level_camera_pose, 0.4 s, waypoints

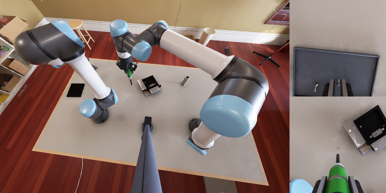R -110 524 435, -1 100 3, 99 1 -12, 31. L -601 788 708, 0 100 0, 41 0 91, 8. Camera 842, 0 91 42, 100 0 0
R473631359499600503599501488031 L350697427500600500541500591008

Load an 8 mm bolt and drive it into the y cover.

R473631359499600503599501488000 L350698427501600501541499591009
